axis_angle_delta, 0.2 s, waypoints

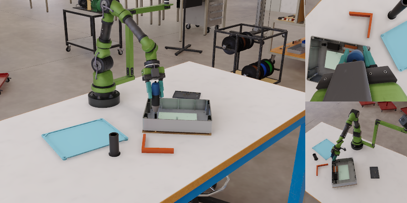R 428 -40 171, 41 -24 -88, -50 -87 0, 42. Camera 1523 -1155 803, -65 65 -39, 71 71 0

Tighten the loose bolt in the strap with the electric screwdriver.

position: -0.1 0.0 -0.3; rotation: 0.00 0.98 -0.18 0.6; gripper: 0.1
